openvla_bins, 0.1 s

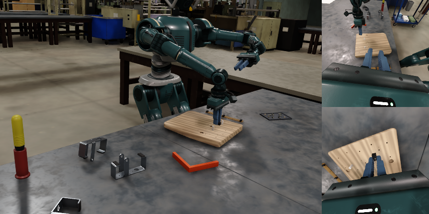R 253 64 1395, 1 92 39, -67 30 -68, 10. L 410 -207 1635, -67 60 -45, -64 -15 75, 18. Base. Camera 1353, 5 -94 -33

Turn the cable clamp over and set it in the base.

128 135 128 125 122 130 0 128 128 128 128 128 128 42 128 128 128
